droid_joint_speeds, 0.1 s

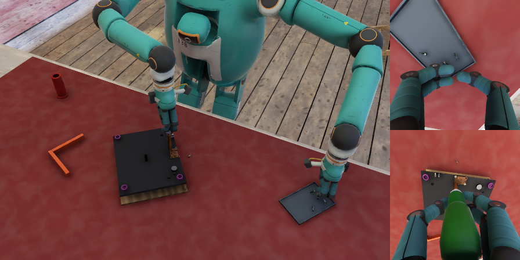R joints 97 18 -72 69 85 -89 20, 491 74 172, 3 0 -100, 63 77 2, 16, tips 0 -17 145, 12 21 146, -12 12 146. L joints 41 86 -56 78 -86 64 -162, 398 573 28, 0 0 -100, -96 -29 0, 4, tips 0 11 129, 12 -10 130, -12 -10 130. Torso joints 475. Base. Camera 1147 494 918, -64 -31 -70, -44 90 1

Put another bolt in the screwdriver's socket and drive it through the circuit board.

[0.00, 0.00, 0.00, 0.00, 0.00, 0.00, 0.00, 0.99, 0.000, 0.000, 0.000, 0.000, 0.000, 0.000, 0.000, 0.000, 0.000, 0.00, 0.00, 0.00, 0.00, 0.00, 0.00, 0.00, 0.97, 0.000, 0.000, 0.000, 0.000, 0.000, 0.000, 0.000, 0.000, 0.000, 0.000, 0.000, 0.000, 0.00]
